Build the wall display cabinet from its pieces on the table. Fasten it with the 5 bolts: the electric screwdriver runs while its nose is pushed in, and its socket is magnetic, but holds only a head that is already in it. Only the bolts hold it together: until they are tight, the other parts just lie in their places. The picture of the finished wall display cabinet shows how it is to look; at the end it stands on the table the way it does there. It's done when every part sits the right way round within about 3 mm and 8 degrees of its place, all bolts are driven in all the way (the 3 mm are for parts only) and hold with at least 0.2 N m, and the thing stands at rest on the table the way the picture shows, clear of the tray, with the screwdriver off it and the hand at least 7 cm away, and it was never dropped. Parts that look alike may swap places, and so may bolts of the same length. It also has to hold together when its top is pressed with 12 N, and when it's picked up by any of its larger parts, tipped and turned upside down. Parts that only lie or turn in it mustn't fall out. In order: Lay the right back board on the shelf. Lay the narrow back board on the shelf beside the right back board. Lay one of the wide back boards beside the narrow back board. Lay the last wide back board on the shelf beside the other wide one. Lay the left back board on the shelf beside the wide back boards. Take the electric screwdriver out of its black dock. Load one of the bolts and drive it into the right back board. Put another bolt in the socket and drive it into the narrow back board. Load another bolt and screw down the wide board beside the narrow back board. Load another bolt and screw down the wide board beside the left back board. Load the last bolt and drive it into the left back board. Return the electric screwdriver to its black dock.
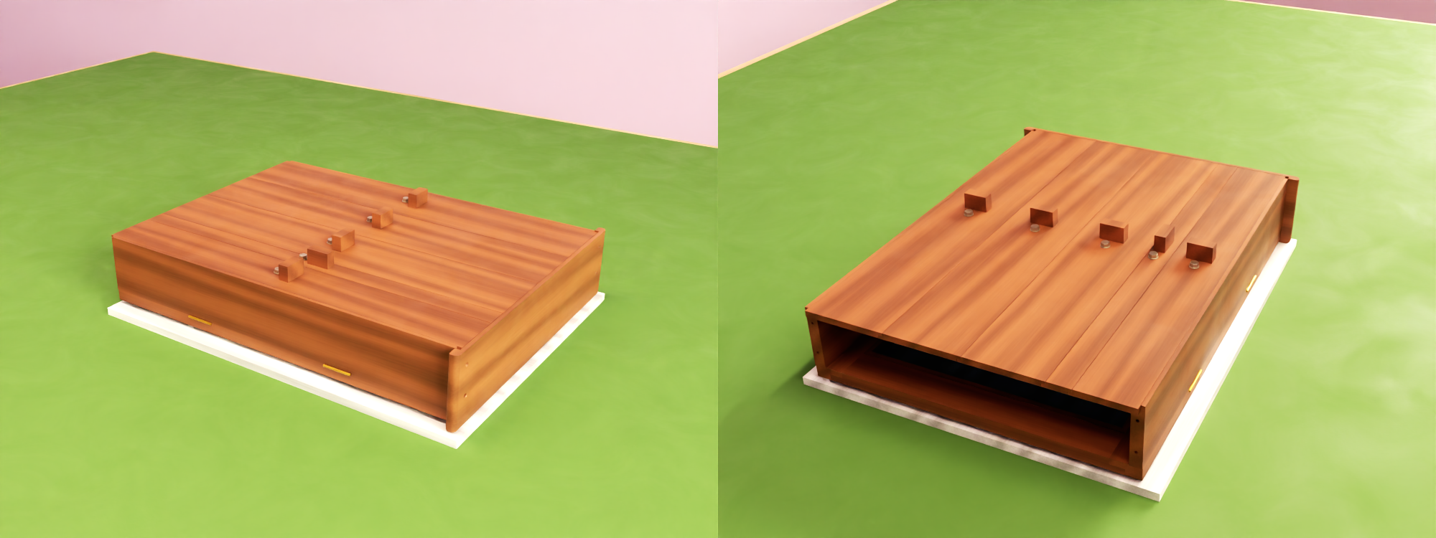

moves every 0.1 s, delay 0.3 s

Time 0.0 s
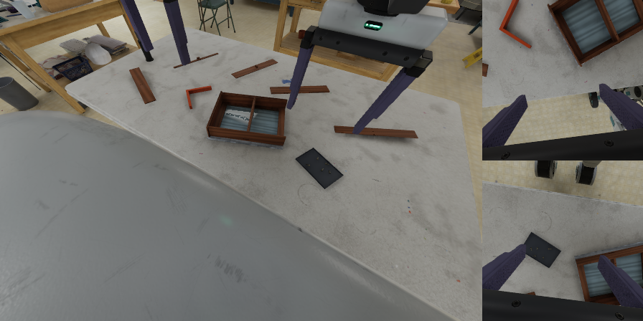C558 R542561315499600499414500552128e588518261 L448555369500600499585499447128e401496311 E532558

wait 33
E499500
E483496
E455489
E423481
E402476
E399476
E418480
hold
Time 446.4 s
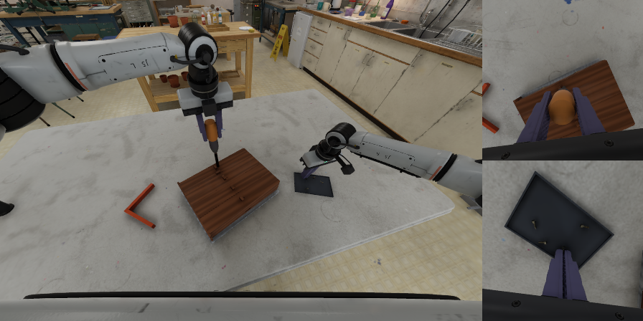C550 R567644350495599516406501467002e612559279 L474591352496599515594499534037e416527300 E500550

R498498499
R498493499499501501500 L500506500
R499487499499503502500 L500506500
R497480497499507505500
R495472495497511508500
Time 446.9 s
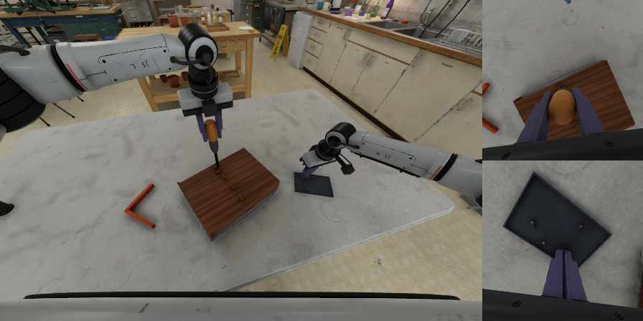C550 R566644350495599515406500467002e612559279 L474592352496599515594499534037e416527300 E500550

R492467494495515512500 L499506499
R489466493493519515500
R488463492491522517500 L500506500
R488460491489524518500 L500506500
R488461490487524518500
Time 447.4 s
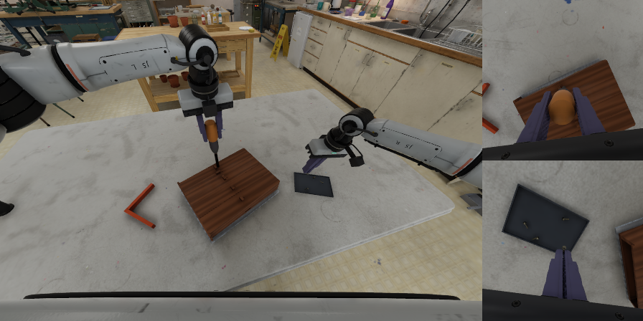C550 R564630347483598512402484487002e616555277 L474592351496599515594499534037e416527300 E500550

R487464488486523517500 L499507500
R484468485484523517500
R480472481482523517500
R476480477481522517500
R471487473480521517500e510500485
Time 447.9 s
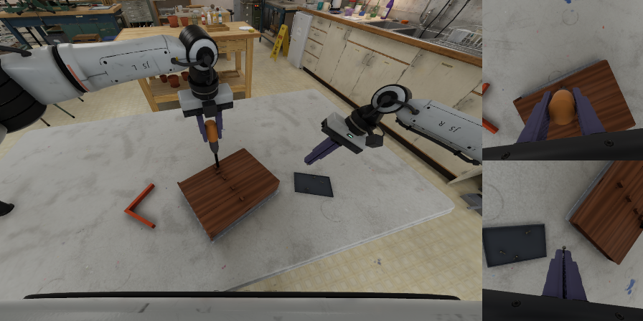C550 R557609341456590505417457536002e621551271 L474592352496599515594499534037e416527300 E500550

R469492470479520517500
R470494470478519515500
R471499471477517515500 L500506500
R472506474476517515500
R476513477475516514500
